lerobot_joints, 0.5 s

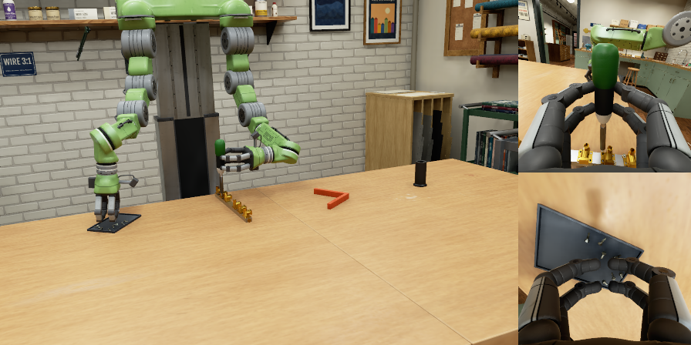R joints 21 14 36 41 29 -109 27, 541 -401 782, -2 -10 -100, 97 -23 0, 8, tips 18 -12 131, 18 12 131, -18 12 131, -18 -12 131. L joints 5 -4 34 46 127 -113 30, 484 -16 909, 5 -100 1, -99 -5 11, 22, tips 19 18 145, 18 -20 145, -18 -20 145, -18 18 145. Torso joints 728. Base. Camera 1921 -415 1242, -91 34 -25, 36 93 -5
{"right_j1.pos": 21.0, "right_j2.pos": 13.8, "right_j3.pos": 35.8, "right_j4.pos": 40.6, "right_j5.pos": 29.1, "right_j6.pos": -108.6, "right_j7.pos": 27.0, "right_grip.pos": 6, "right_thumb_x.pos": 18.3, "right_thumb_y.pos": -12.2, "right_thumb_z.pos": 130.7, "right_index_x.pos": 18.4, "right_index_y.pos": 12.0, "right_index_z.pos": 130.7, "right_middle_x.pos": -18.4, "right_middle_y.pos": 12.3, "right_middle_z.pos": 130.8, "right_ring_x.pos": -18.4, "right_ring_y.pos": -12.2, "right_ring_z.pos": 130.8, "left_j1.pos": 5.5, "left_j2.pos": -3.8, "left_j3.pos": 33.8, "left_j4.pos": 45.7, "left_j5.pos": 127.1, "left_j6.pos": -113.3, "left_j7.pos": 29.6, "left_grip.pos": 17, "left_thumb_x.pos": 18.9, "left_thumb_y.pos": 18.2, "left_thumb_z.pos": 145.3, "left_index_x.pos": 18.4, "left_index_y.pos": -19.6, "left_index_z.pos": 145.2, "left_middle_x.pos": -18.4, "left_middle_y.pos": -19.8, "left_middle_z.pos": 145.2, "left_ring_x.pos": -18.4, "left_ring_y.pos": 18.1, "left_ring_z.pos": 145.3, "t1.pos": 727.5, "forward.pos": 0.0, "left.pos": 0.0, "turn_left.pos": 0.0}

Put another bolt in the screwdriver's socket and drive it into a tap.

{"right_j1.pos": 21.0, "right_j2.pos": 13.8, "right_j3.pos": 35.8, "right_j4.pos": 40.6, "right_j5.pos": 29.2, "right_j6.pos": -108.6, "right_j7.pos": 26.9, "right_grip.pos": 7, "right_thumb_x.pos": 18.3, "right_thumb_y.pos": -12.8, "right_thumb_z.pos": 131.1, "right_index_x.pos": 18.4, "right_index_y.pos": 12.9, "right_index_z.pos": 131.1, "right_middle_x.pos": -18.4, "right_middle_y.pos": 12.0, "right_middle_z.pos": 131.0, "right_ring_x.pos": -18.4, "right_ring_y.pos": -12.2, "right_ring_z.pos": 131.1, "left_j1.pos": 5.5, "left_j2.pos": -3.6, "left_j3.pos": 33.4, "left_j4.pos": 45.4, "left_j5.pos": 126.9, "left_j6.pos": -113.1, "left_j7.pos": 29.0, "left_grip.pos": 6, "left_thumb_x.pos": 18.9, "left_thumb_y.pos": -12.9, "left_thumb_z.pos": 128.3, "left_index_x.pos": 17.4, "left_index_y.pos": 24.3, "left_index_z.pos": 117.2, "left_middle_x.pos": -19.4, "left_middle_y.pos": 23.2, "left_middle_z.pos": 119.2, "left_ring_x.pos": -19.4, "left_ring_y.pos": -25.8, "left_ring_z.pos": 115.8, "t1.pos": 727.6, "forward.pos": -0.1, "left.pos": -0.1, "turn_left.pos": 0.0}
